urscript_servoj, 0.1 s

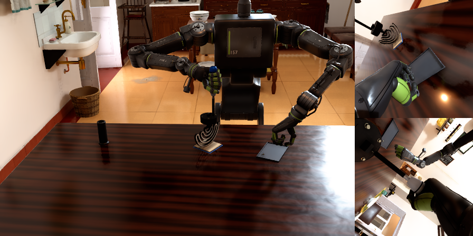R joints 50 67 -63 129 27 -14 -47, 494 -131 300, 98 19 -9, -20 97 -13, 0, tips 35 63 103, 20 37 69, 6 35 69, -9 31 64, -22 30 62. L joints 79 37 -105 78 115 -51 -87, 505 153 47, 21 8 -97, 33 93 15, 0, tips 18 -36 106, 19 -58 108, 6 -43 74, -10 -40 66, -21 -39 60. Torso joints 430. Base. Camera 1986 -103 828, -91 -11 -40, -11 99 -4
servoj([0.8784, 1.1759, -1.0954, 2.2544, 0.4783, -0.2439, -0.8211]) # right
rq_move(255) # right
set_thumb([0.035, 0.063, 0.103]) # right
set_index([0.020, 0.037, 0.069]) # right
set_middle([0.006, 0.035, 0.069]) # right
set_ring([-0.009, 0.031, 0.064]) # right
set_little([-0.022, 0.030, 0.062]) # right
servoj([1.3827, 0.6498, -1.8401, 1.3577, 2.0122, -0.8885, -1.5136]) # left
rq_move(255) # left
set_thumb([0.018, -0.036, 0.106]) # left
set_index([0.019, -0.058, 0.108]) # left
set_middle([0.006, -0.043, 0.074]) # left
set_ring([-0.010, -0.040, 0.066]) # left
set_little([-0.021, -0.039, 0.060]) # left
set_torso([0.430])
set_base([0.000, 0.000, 0.0000])

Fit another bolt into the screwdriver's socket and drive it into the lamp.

servoj([0.8852, 1.1772, -1.1003, 2.2569, 0.4859, -0.2481, -0.8215]) # right
set_thumb([0.034, 0.065, 0.102]) # right
set_index([0.021, 0.044, 0.057]) # right
set_middle([0.005, 0.046, 0.058]) # right
set_ring([-0.011, 0.041, 0.055]) # right
set_little([-0.022, 0.039, 0.049]) # right
rq_move(254) # left
set_index([0.019, -0.058, 0.107]) # left
set_middle([0.006, -0.043, 0.075]) # left
set_base([0.000, 0.000, 0.0002])
